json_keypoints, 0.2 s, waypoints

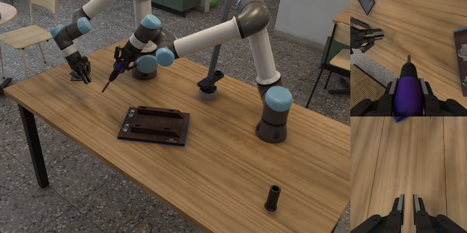R 435 -476 861, -14 50 -85, 99 7 -12, 13. L 410 -240 1012, 30 -46 -84, -17 84 -52, 31. Camera 1465 943 1866, -63 -50 -59, -64 77 4
{"right": {"points": [452.2, -536.7, 963.2, 419.0, -477.2, 863.1, 451.7, -474.9, 859.0]}, "left": {"points": [373.5, -185.5, 1112.6, 405.2, -219.0, 998.9, 413.9, -261.8, 1025.4]}}

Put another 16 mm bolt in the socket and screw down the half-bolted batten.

{"right": {"points": [418.3, -563.8, 959.8, 395.6, -504.2, 856.8, 427.3, -511.4, 851.0]}, "left": {"points": [411.4, -162.5, 1126.8, 432.0, -180.9, 1008.2, 444.7, -217.2, 1023.2]}}
